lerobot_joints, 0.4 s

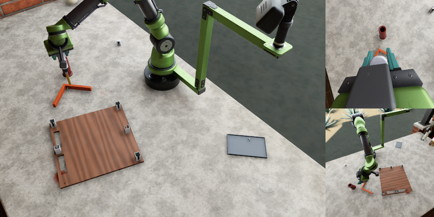R joints 15 17 8 100 -65 84 84, 380 -184 212, -9 -57 -81, -99 15 1, 39. Camera 659 857 970, -41 -54 -74, -79 61 0
{"j1.pos": 14.9, "j2.pos": 17.0, "j3.pos": 7.8, "j4.pos": 100.0, "j5.pos": -64.5, "j6.pos": 83.6, "j7.pos": 83.9, "grip.pos": 42}

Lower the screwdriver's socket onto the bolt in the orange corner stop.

{"j1.pos": 18.1, "j2.pos": 22.2, "j3.pos": 7.0, "j4.pos": 97.1, "j5.pos": -64.9, "j6.pos": 79.4, "j7.pos": 85.6, "grip.pos": 31}
